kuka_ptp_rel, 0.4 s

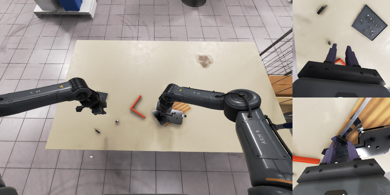R joints 67 19 -113 76 -55 -13 -20, 444 -117 42, 0 0 -100, -22 -98 0, 38. L joints 83 47 -118 103 -58 -11 64, 419 272 149, 0 0 -100, 98 17 0, 30. Torso joints 546. Base. Head 0 69. Camera 216 0 893, 36 0 -93, 0 -100 0

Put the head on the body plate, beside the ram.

R: PTP_REL {A1 -0.01, A2 1.03, A3 -0.12, A4 1.29, A5 0.20, A6 -0.51, A7 0.07}
R: GRIP(32.1)
